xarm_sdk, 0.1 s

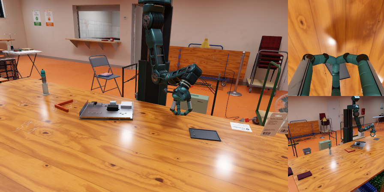R 367 216 83, 2 2 -100, -68 73 0, 0, tips 0 -8 135, 7 4 136, -8 5 136. Base. Camera 1263 180 494, -93 -17 -34, -19 98 5
arm.set_servo_cartesian([366.5, 215.9, 82.9, 179.9, 1.5, -137.1])
arm.set_gripper_position(0)
arm.move_thumb(0.0, -7.8, 135.3)
arm.move_index(6.9, 4.0, 136.0)
arm.move_middle(-7.9, 4.6, 135.8)
base.move(0.0, 0.0, 0.0)

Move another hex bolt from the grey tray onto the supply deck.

arm.set_servo_cartesian([364.5, 160.5, 81.7, 180.2, 2.2, -142.4])
arm.move_thumb(0.0, -6.4, 134.5)
arm.move_index(3.7, 2.2, 133.7)
arm.move_middle(-3.9, 2.6, 133.0)
